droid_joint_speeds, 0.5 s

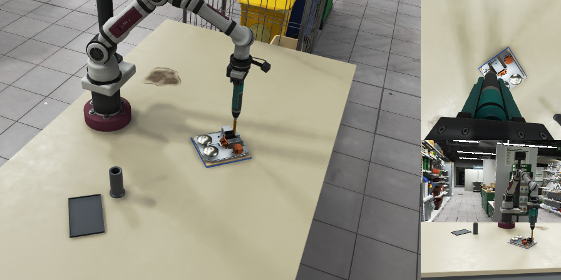R joints -9 36 81 -19 72 167, 464 78 933, 2 3 -100, 3 -100 -3, 33. Camera 786 -1160 1820, -24 73 -64, 93 36 7

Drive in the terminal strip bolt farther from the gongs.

[-0.04, 0.06, -0.12, -0.09, 0.12, 0.02, 0.61]
